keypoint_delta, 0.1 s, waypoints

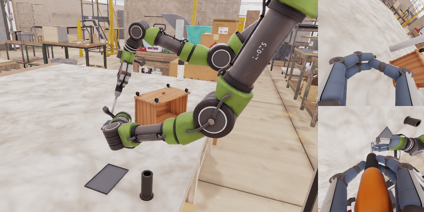R -156 263 956, -22 90 -38, 42 -27 -87, 20, tips 0 -18 145, 12 19 146, -12 18 146. L -191 424 888, -48 42 77, 59 -49 64, 0, tips 0 3 129, 12 -3 130, -12 -4 131. Base. Camera 565, 1 35 94, 100 -4 0

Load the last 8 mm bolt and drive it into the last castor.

R496510495507497488494505513t500520491i500483493m500483493 L499499500502501499502502499t500498499i500502499m500503498 B500500500
